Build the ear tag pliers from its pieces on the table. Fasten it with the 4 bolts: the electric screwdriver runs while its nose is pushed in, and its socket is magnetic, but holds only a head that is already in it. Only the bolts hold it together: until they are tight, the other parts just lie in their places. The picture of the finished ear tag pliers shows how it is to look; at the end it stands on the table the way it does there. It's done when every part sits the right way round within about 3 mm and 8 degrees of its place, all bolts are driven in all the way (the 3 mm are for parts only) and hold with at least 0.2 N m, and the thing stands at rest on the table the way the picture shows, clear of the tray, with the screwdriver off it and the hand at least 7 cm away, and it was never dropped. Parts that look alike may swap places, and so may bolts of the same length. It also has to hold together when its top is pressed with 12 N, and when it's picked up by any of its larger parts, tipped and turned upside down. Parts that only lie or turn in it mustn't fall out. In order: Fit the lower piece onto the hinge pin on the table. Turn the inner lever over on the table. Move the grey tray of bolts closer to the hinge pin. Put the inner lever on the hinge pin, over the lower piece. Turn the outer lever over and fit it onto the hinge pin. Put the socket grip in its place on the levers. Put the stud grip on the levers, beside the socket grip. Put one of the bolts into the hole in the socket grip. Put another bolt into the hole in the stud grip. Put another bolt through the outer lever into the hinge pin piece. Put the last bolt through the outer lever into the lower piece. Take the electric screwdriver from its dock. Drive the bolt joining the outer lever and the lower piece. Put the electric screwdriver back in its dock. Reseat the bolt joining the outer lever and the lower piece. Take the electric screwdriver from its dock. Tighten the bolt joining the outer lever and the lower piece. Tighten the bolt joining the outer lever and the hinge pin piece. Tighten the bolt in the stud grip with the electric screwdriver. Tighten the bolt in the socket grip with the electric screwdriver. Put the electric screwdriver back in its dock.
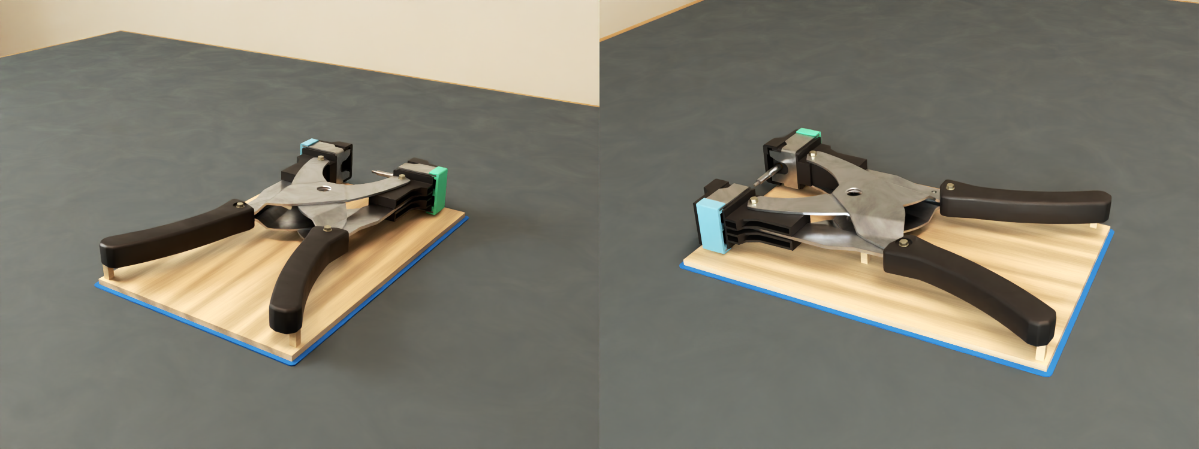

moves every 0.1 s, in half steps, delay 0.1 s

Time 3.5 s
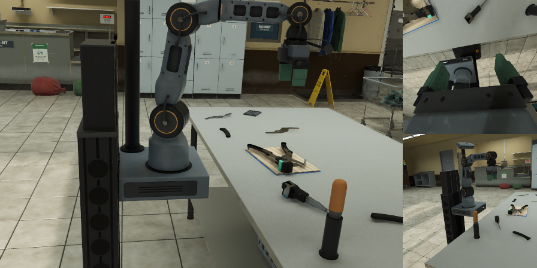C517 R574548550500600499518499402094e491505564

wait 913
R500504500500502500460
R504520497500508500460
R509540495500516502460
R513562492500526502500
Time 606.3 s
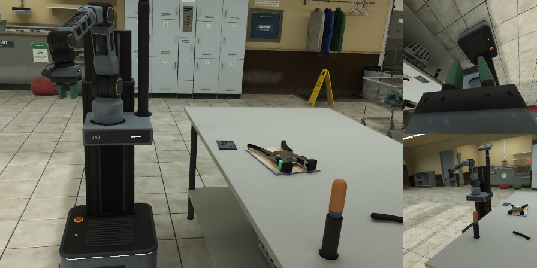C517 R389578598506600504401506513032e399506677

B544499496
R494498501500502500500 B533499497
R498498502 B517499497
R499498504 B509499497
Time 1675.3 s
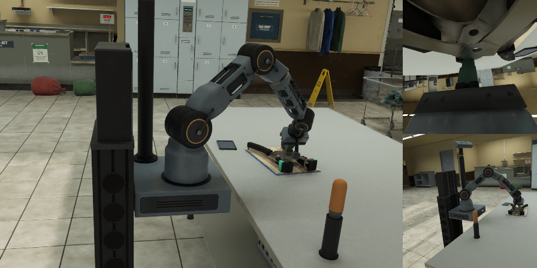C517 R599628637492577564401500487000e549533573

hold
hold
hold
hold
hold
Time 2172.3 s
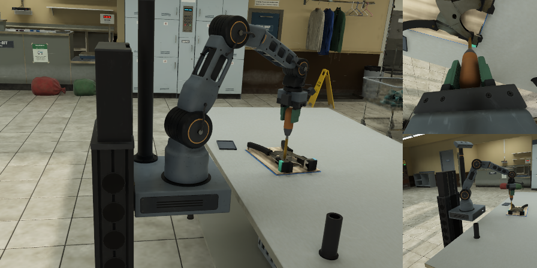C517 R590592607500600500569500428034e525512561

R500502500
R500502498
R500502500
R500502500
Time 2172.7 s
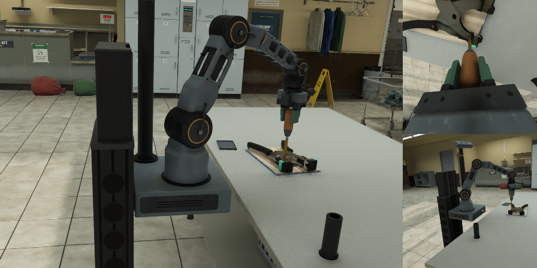C517 R590593607500600500570500428034e525512561

hold
hold
hold
hold
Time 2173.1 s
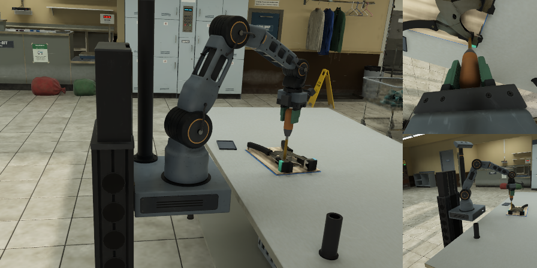C517 R590593607500600500569500428034e525512561

hold
hold
hold
hold
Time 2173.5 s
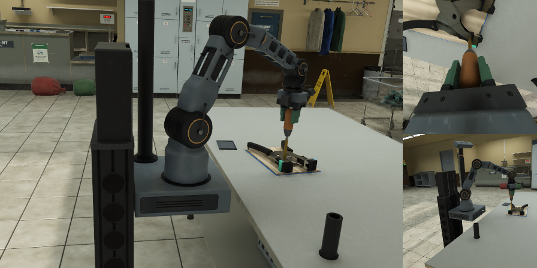C517 R590593607500600500569500428034e525512561

hold
hold
hold
hold
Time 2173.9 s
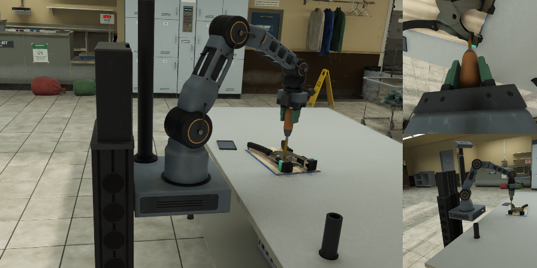C517 R590593607500600500569500428034e525512561

hold
hold
hold
hold
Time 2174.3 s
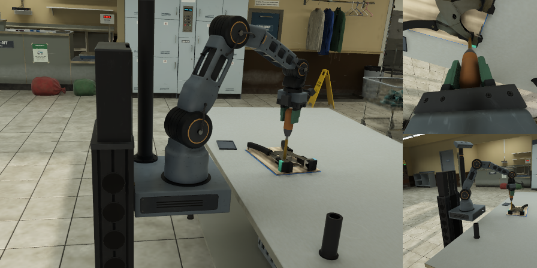C517 R590593607500600500569500428034e525512561

hold
hold
hold
hold
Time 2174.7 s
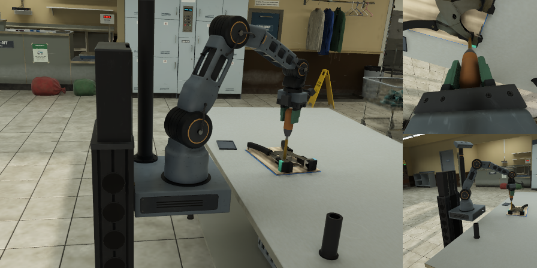C517 R590593607500600500569500428034e525512561

hold
hold
hold
hold
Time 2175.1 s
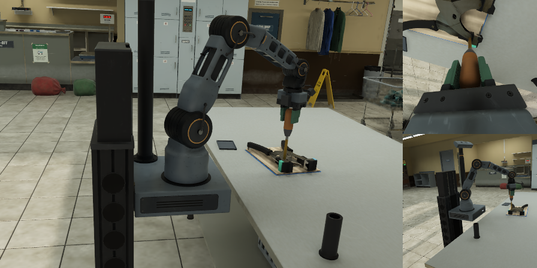C517 R590593607500600500569500428034e525512561

hold
hold
hold
hold
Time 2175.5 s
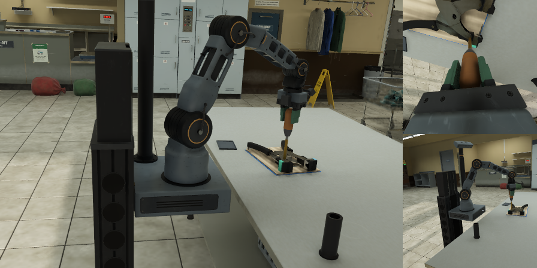C517 R590593607500600500569500428034e525512561

hold
hold
hold
hold
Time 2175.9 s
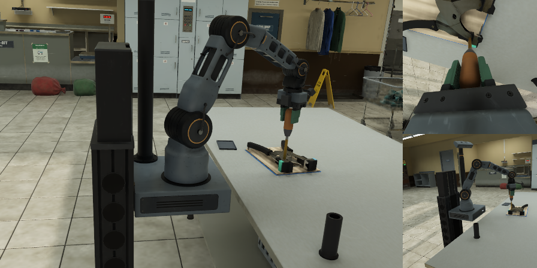C517 R590593607500600500569500428034e525512561

hold
hold
hold
hold
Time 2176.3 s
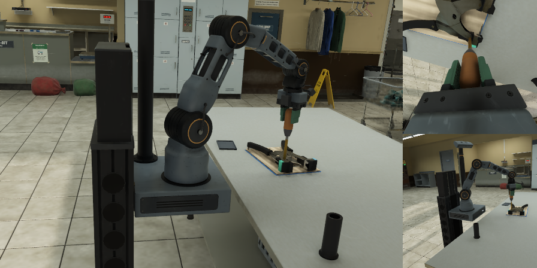C517 R590593607500600500569500428034e525512561

hold
hold
hold
hold
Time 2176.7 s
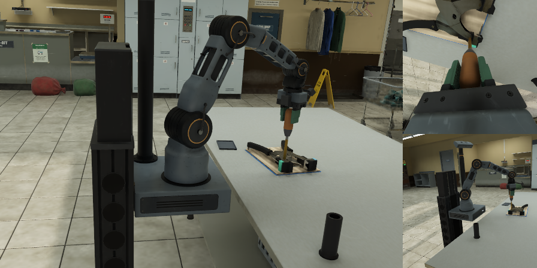C517 R590593607500600500569500428034e525512561

hold
hold
hold
hold
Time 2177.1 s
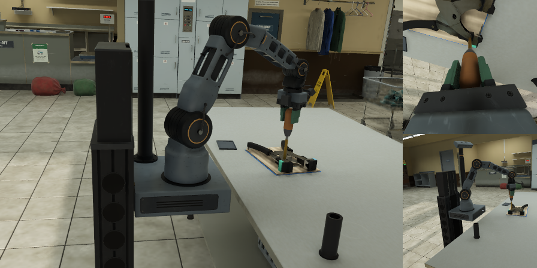C517 R590593607500600500569500428034e525512561

hold
hold
hold
hold
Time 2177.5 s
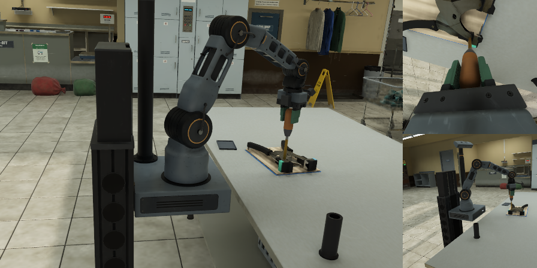C517 R590593607500600500569500428034e525512561

hold
hold
hold
hold
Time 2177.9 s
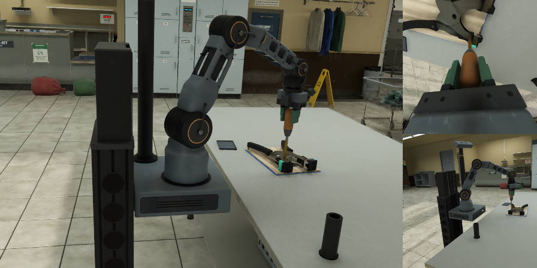C517 R590593607500600500569500428034e525512561

hold
hold
hold
hold
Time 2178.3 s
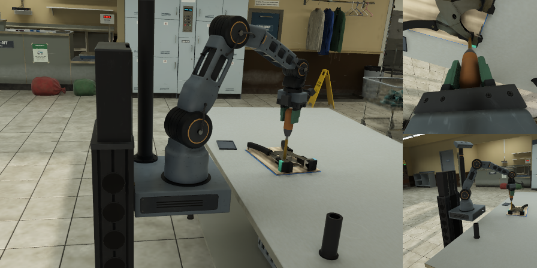C517 R590593607500600500569500428034e525512561

hold
hold
hold
hold
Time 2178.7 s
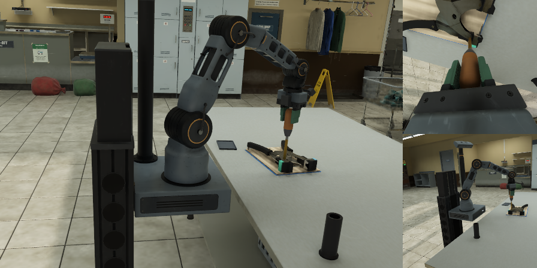C517 R590593607500600500569500428034e525512561

hold
hold
hold
hold
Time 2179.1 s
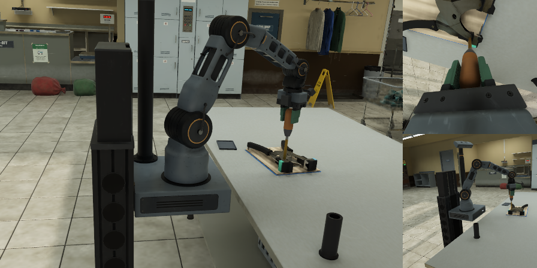C517 R590593607500600500569500428034e525512561

hold
hold
hold
hold
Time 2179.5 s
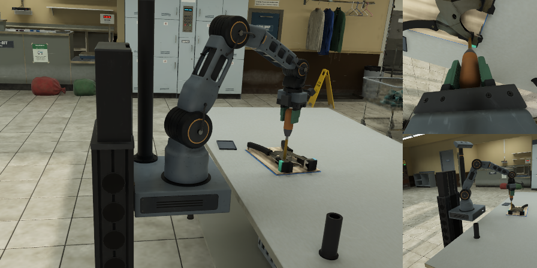C517 R590593607500600500569500428034e525512561

hold
hold
hold
hold
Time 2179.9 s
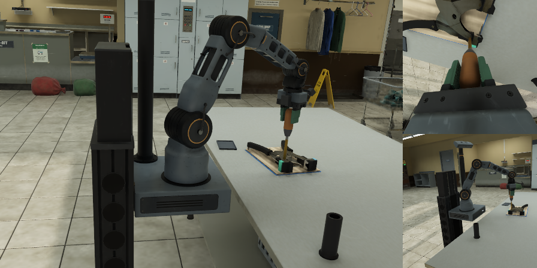C517 R590593607500600500569500428034e525512561

hold
hold
hold
hold
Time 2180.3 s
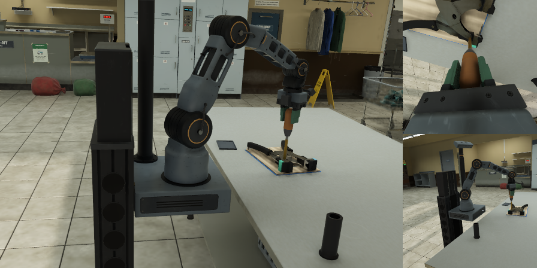C517 R590593607500600500569500428034e525512561

hold
hold
hold
hold
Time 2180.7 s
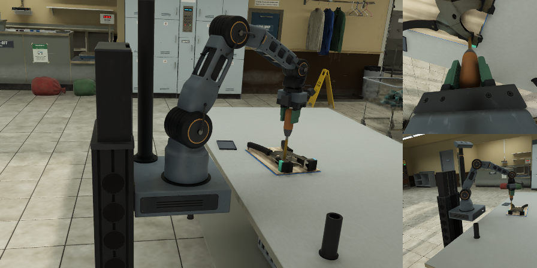C517 R590593607500600500569500428034e525512561

hold
hold
hold
hold
